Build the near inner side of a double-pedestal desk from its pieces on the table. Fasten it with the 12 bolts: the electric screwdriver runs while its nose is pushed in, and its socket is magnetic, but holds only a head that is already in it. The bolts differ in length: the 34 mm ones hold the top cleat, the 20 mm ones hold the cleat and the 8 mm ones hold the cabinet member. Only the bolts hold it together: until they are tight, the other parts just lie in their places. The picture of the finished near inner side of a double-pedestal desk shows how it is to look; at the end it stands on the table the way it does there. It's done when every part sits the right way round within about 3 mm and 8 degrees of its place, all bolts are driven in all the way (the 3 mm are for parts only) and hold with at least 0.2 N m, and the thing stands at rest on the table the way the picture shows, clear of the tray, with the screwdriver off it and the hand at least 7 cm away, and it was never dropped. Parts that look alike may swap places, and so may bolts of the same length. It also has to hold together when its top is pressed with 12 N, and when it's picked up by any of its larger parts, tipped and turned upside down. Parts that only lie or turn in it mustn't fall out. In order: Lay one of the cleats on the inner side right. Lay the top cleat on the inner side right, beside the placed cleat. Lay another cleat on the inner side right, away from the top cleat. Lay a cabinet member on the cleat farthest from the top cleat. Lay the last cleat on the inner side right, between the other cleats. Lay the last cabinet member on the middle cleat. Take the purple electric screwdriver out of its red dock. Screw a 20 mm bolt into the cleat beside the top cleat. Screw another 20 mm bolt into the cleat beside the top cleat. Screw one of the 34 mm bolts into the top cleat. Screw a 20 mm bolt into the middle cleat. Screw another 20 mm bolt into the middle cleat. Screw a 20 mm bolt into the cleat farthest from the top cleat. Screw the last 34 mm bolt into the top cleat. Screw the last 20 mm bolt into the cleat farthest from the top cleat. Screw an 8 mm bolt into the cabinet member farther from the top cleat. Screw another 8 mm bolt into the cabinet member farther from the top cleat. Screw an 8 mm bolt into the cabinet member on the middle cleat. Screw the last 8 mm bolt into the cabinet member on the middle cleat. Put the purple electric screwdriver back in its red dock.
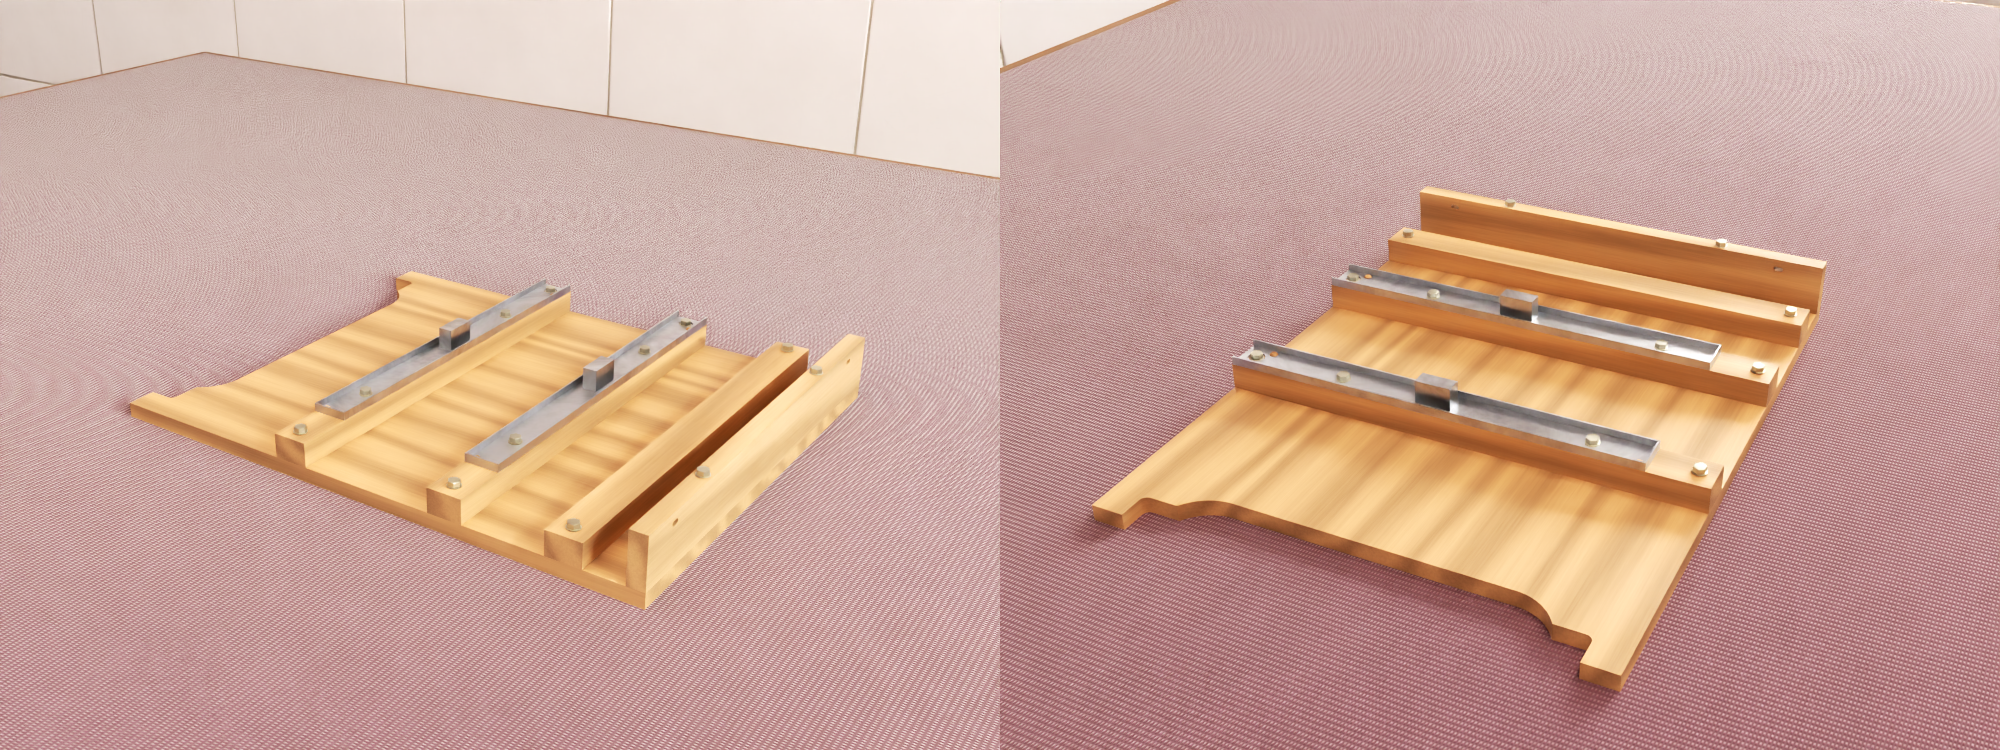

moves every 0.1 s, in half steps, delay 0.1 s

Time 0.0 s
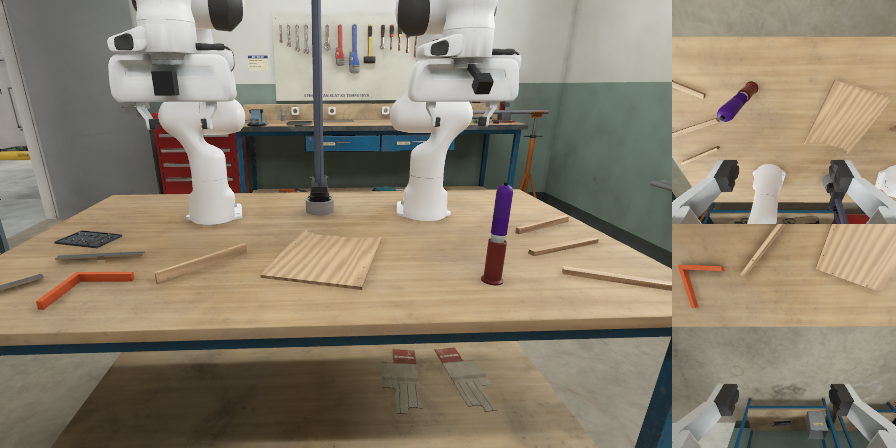C520 R435519423500600500600500503080e406446538 L563520441500600501400500497080e578443557

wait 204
L500500500500500500460
L506504500500498500500
L515508499500494500500
L535514497500488500500
L555518494500480500500
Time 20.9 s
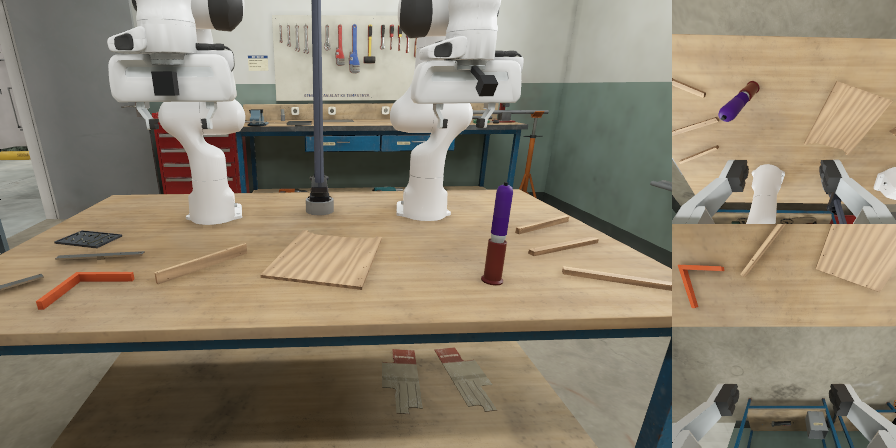C520 R435519423500600500600500503080e406446538 L567521440500600501400500492049e578443557

L580522492500472500500
L592522490500468500500
L596530490500466500500
L594538491500466500500
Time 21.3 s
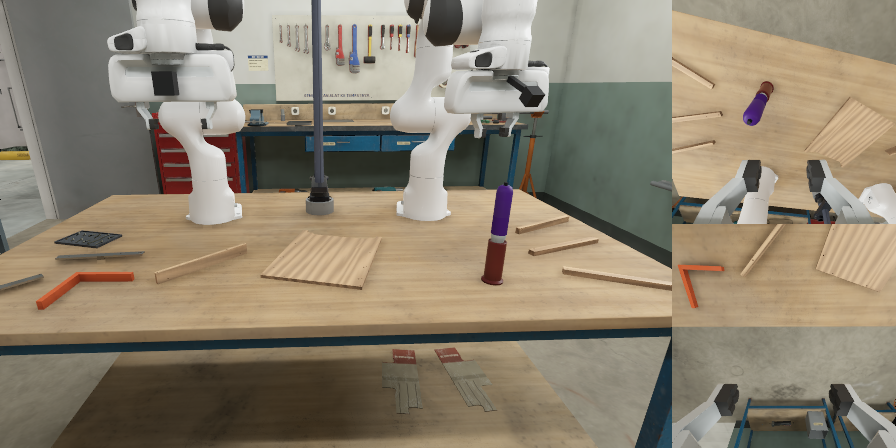C520 R435519423500600500600500503080e406446538 L585526439500600501405500470040e581444554

L590548492500468500500
L587554494500468500500
L584560492499470498500
L583562491499470498500
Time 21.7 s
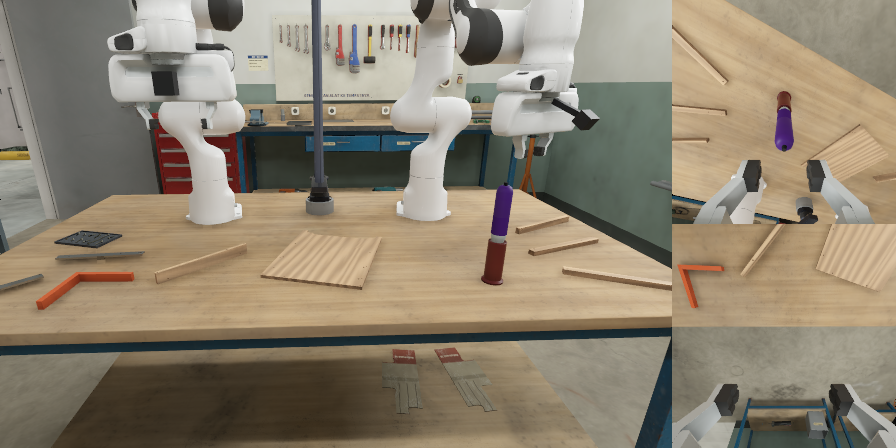C520 R435519423500600500600500503080e406446538 L601536437499600501413500451040e583445550

L583564489497472499500
L581568489498472501500
L577570491500472500500
L578570492499472498500
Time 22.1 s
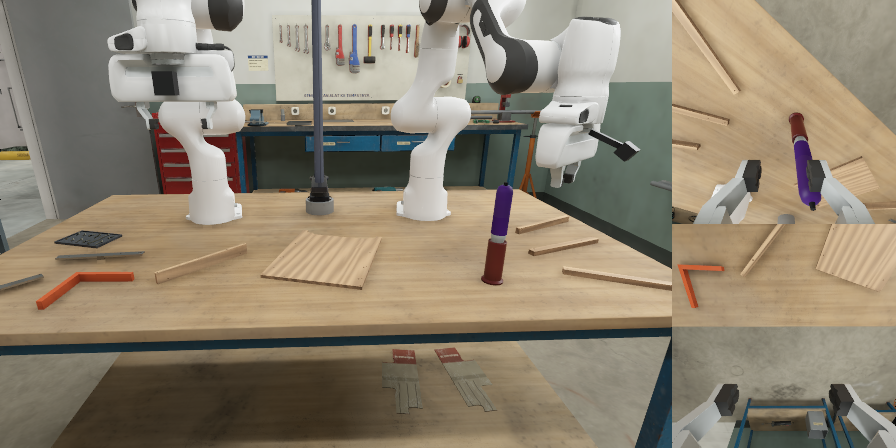C520 R435519423500600500600500503080e406446538 L620552435499600501427500432040e588449538

L576572493499474498500
L572576494499476498500
L567582492500476500500
L566584488497476499500
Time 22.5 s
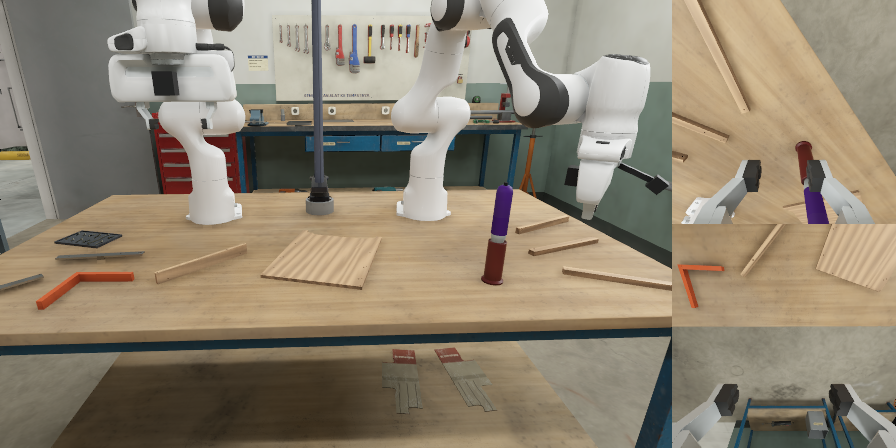C520 R435519423500600500600500503080e406446538 L635567434499600501441501419040e594456526

L562588489497478499500
L557586493497480499500
L556580496500480500500
L551572495500482500500
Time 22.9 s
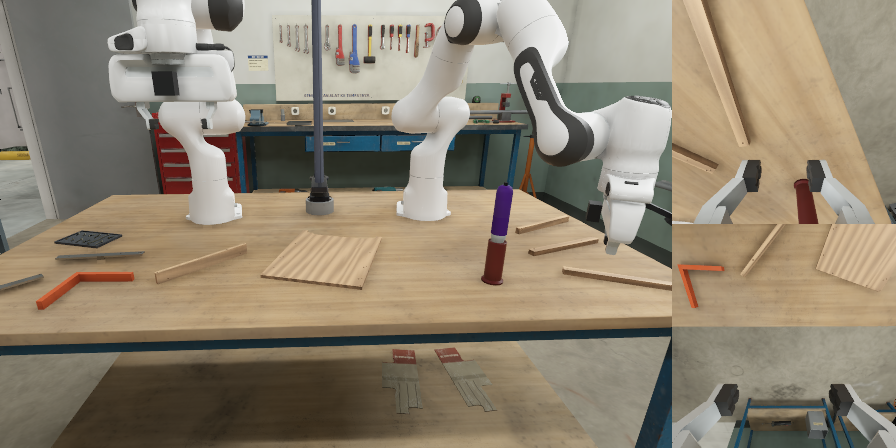C520 R435519423500600500600500503080e406446538 L648585432499600501455501411040e600466515

L537556496499488498500
L523536499497492499500
L510516499497496499500
L506506500
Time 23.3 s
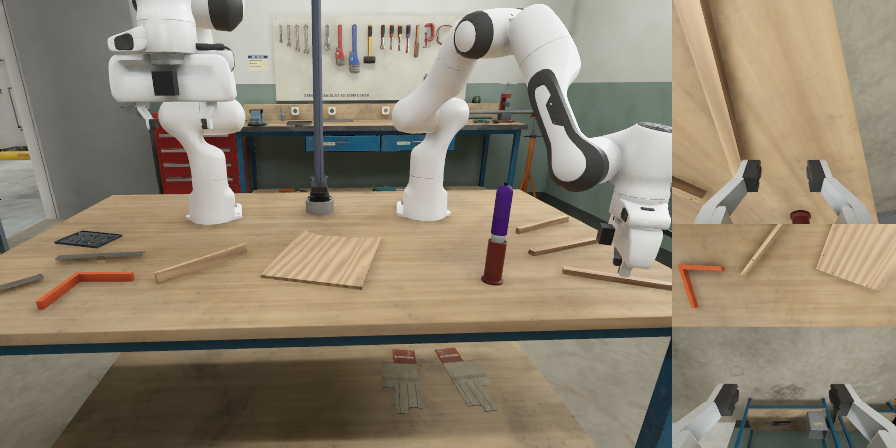C520 R435519423500600500600500503080e406446538 L654594432499600501461500408040e603472511

hold
hold
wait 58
L499500503500500500495
L499502509
